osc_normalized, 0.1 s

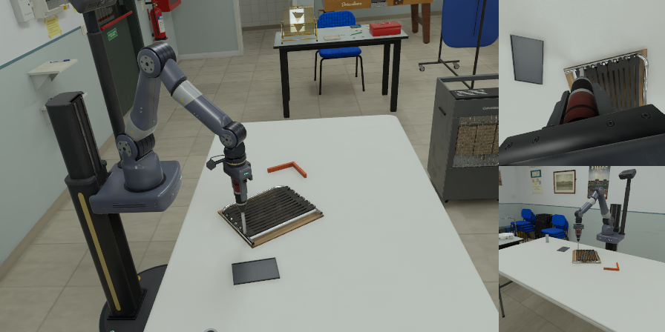R 457 -172 189, 0 0 -100, -62 79 0, 37. Base. Camera 680 -1421 986, -13 87 -48, 99 9 -10

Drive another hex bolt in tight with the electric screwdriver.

[-0.002, 0.005, 0.008, 0.000, 0.002, -0.028, 0.99, 0.000, 0.000, 0.000]
